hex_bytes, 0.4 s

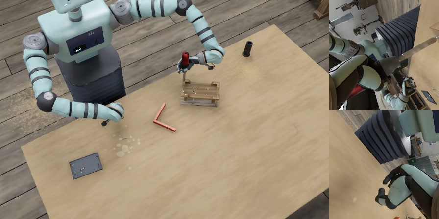R -221 1409 827, 27 96 5, -29 4 96, 5, tips 14 27 90, 15 52 92, 5 36 62. L 75 1270 998, -65 38 -66, 72 3 -70, 0, tips 12 -34 102, 17 -39 103, 4 -34 101. Base. Camera 1492, 0 86 52, 100 0 0

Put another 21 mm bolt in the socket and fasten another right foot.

800800800800800800F008008008008008008008008008008417FB819800800800FFF800800800800800800800800800800800800
